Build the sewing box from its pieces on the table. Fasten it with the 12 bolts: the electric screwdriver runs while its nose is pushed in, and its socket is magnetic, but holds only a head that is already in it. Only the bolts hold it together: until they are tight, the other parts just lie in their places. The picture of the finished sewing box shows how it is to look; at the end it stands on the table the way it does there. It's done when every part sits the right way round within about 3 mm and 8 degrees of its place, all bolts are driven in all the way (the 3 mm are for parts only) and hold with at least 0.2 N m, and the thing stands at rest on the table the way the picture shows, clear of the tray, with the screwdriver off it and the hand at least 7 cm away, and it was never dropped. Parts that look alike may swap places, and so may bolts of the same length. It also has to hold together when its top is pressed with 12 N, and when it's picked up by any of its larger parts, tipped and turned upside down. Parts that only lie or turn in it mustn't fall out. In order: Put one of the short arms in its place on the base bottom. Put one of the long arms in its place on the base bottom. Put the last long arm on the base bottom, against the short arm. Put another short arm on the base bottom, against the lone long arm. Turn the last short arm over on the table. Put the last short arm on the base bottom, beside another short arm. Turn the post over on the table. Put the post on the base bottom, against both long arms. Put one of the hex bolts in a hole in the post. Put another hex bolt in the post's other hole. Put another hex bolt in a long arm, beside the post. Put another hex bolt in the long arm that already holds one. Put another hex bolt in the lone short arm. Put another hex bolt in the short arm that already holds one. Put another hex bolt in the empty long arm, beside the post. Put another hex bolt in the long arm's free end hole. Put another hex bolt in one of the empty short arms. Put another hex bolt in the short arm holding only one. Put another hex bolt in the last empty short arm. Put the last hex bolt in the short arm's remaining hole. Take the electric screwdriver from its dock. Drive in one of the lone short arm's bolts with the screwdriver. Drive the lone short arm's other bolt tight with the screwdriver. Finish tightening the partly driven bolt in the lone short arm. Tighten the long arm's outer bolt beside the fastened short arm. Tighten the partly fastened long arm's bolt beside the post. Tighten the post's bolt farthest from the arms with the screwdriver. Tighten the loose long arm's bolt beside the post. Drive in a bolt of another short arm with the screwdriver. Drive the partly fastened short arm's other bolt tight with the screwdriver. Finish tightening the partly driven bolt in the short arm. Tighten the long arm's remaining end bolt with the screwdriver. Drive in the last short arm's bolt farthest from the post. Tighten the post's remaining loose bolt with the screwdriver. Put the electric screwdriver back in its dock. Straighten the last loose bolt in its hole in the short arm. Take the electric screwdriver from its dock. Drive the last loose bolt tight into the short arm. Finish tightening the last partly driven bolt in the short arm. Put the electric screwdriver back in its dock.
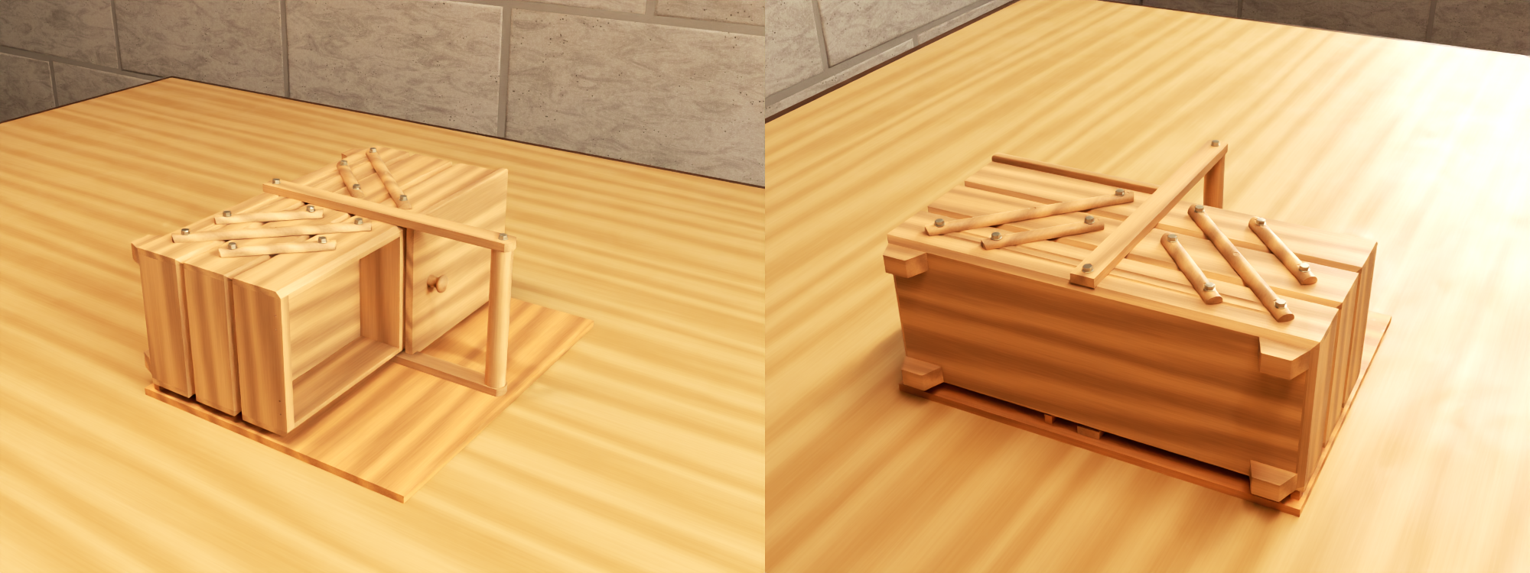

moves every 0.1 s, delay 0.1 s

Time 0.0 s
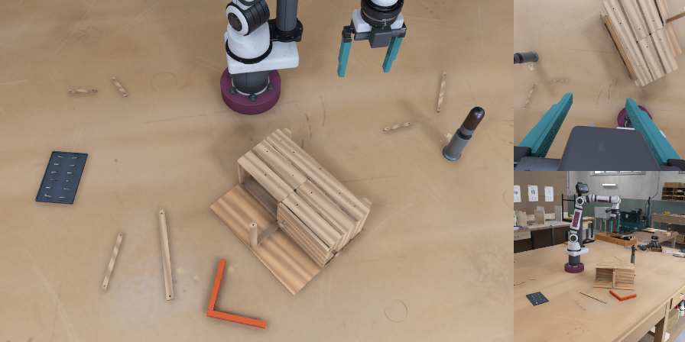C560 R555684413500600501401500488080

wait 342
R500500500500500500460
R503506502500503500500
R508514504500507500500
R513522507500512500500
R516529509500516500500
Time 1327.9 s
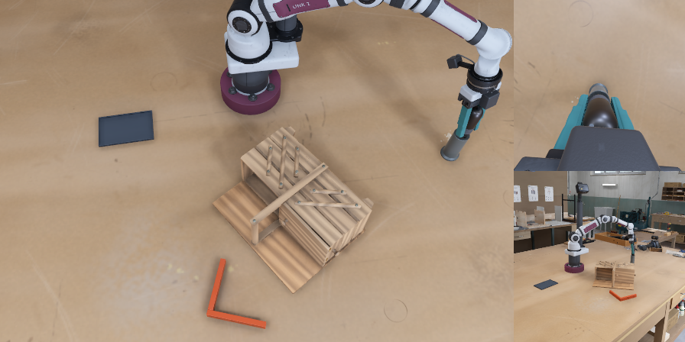C560 R629741416510598482411500454033

R499463499
R499462499
R500461500
R497461498
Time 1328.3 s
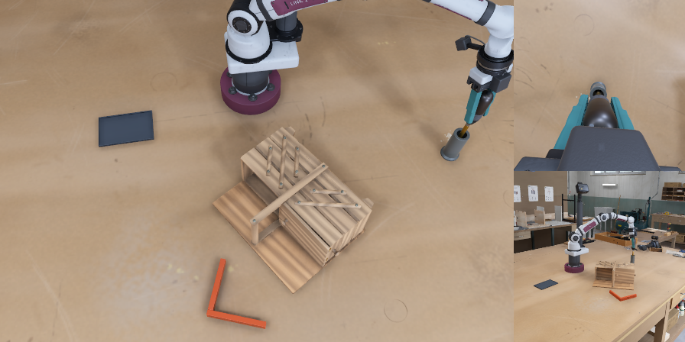C560 R629725416510598482412501453033

R492461496
R479470490499500501500
R462484484499500502500
R453493481500500503500
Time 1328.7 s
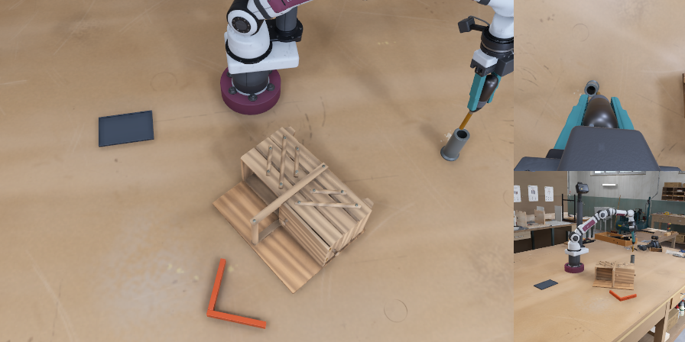C560 R622713413510598481412500453033

R450495480
R449496480500500503500
R448496481500500503500
R448496483500500503500
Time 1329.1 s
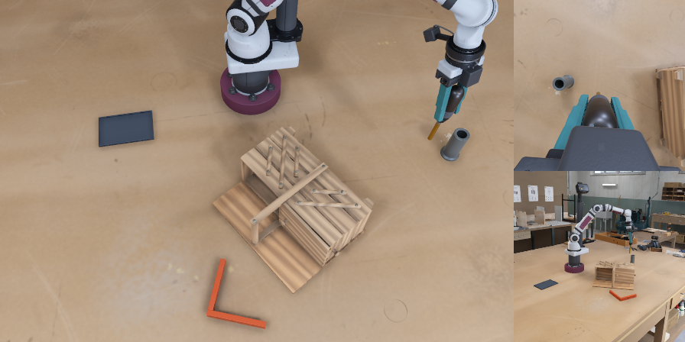C560 R598711403508598482412498453033

R448497483500500503500
R448496483500501504500
R447495484
R448495485500500503500
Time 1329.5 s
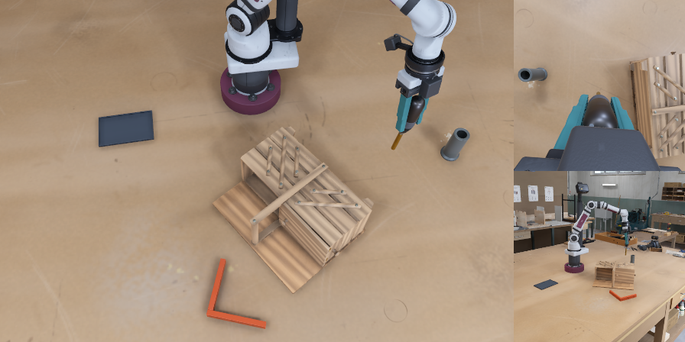C560 R579709396505598482412496453033

R448496487500500503500
R447496487500500504500
R446496487
R446496487500500503500
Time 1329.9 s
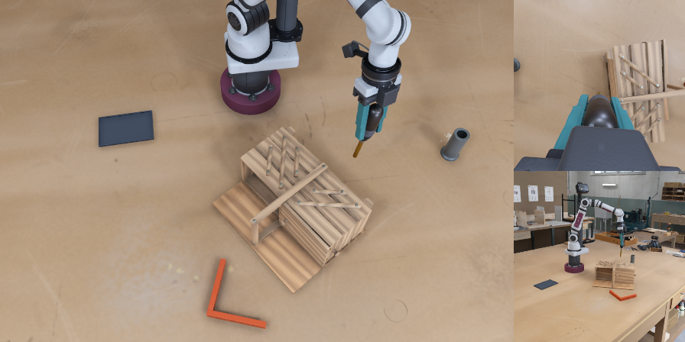C560 R556708390503598482412494453033

R447495488500501504500
R449496490
R453499491500500503500
R467505494
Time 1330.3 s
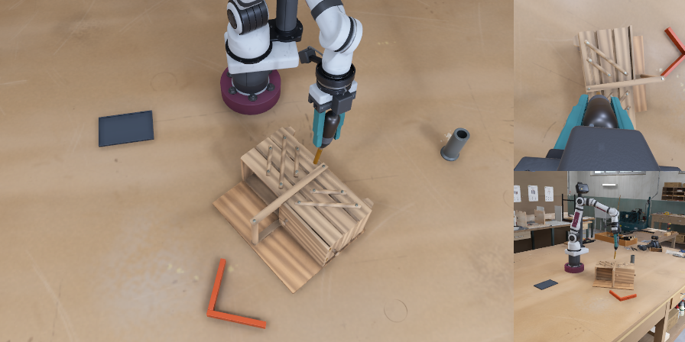C560 R534706386500598482412492453033

R483512497
R494512499
R498505500
hold
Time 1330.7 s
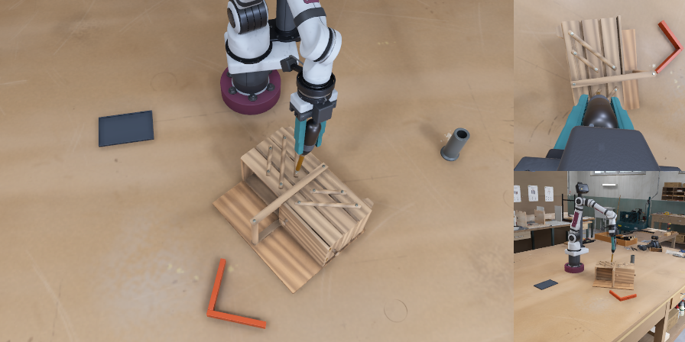C560 R528710384499598482412490453033

R500499500
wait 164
R500501500
R500503500
R499504500
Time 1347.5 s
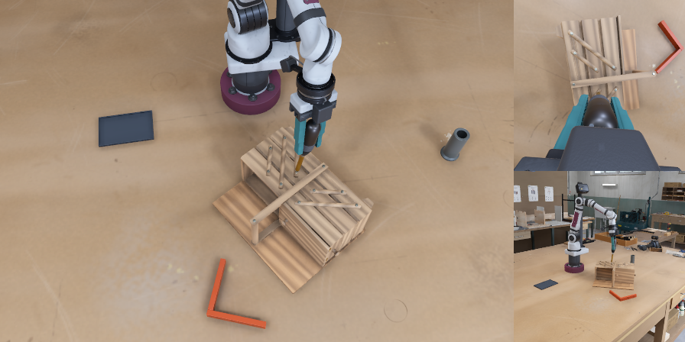C560 R528711384499598482412490453033

R499504500
R499504500
R500504501
hold
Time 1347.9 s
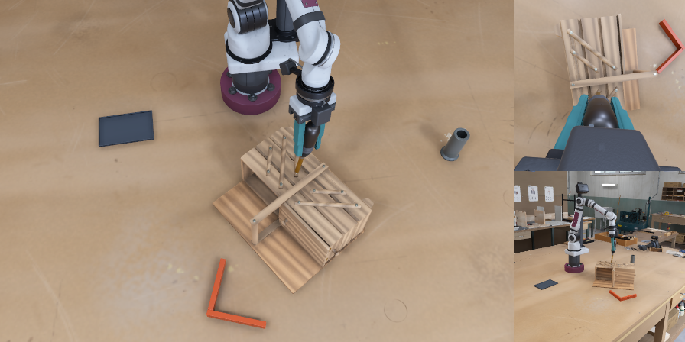C560 R527713384499598482412490453033

R499503500
hold
hold
R500503500
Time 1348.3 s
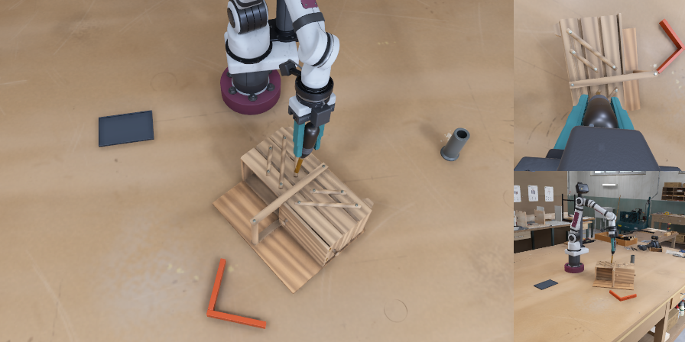C560 R527713384499598482412490453033

hold
hold
R500503501
hold
